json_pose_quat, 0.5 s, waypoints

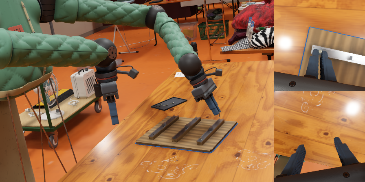R 600 -213 202, 0 0 -100, 50 -87 0, 60. L 826 186 63, 40 -1 -92, -17 -98 -7, 6. Camera 1190 -1274 635, -41 87 -29, 91 38 -15
{"right": {"position": [0.600, -0.213, 0.202], "rotation": [0.002, 0.966, 0.259, 0.001], "gripper": 0.060}, "left": {"position": [0.826, 0.186, 0.063], "rotation": [0.016, -0.975, 0.091, -0.203], "gripper": 0.006}}

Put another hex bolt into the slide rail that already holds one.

{"right": {"position": [0.600, -0.212, 0.202], "rotation": [0.003, 0.966, 0.259, 0.000]}, "left": {"position": [0.825, 0.186, 0.052], "gripper": 0.000}}
